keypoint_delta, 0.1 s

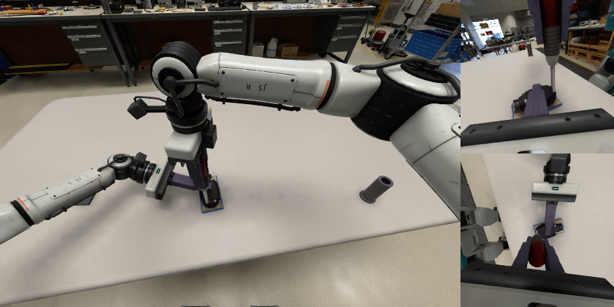R -73 360 255, 0 100 0, 18 0 98, 29. L -73 477 297, 95 31 -8, -9 0 -100, 0. Base. Head 0 47. Camera 534, 0 73 68, 100 0 0

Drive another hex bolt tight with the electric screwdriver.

R500505501505500528495500470 L500502500499501496499502505 B500500500
